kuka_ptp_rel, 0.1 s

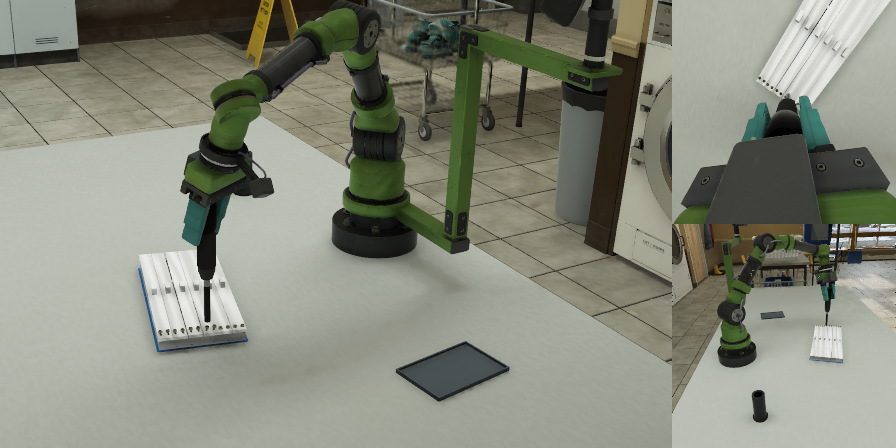R joints -43 34 -17 73 -35 88 66, 451 212 954, 15 -26 -95, -86 -50 0, 36. Camera 950 1445 1538, -47 -79 -40, -87 50 3

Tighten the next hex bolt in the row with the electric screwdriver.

GRIP(0.0)
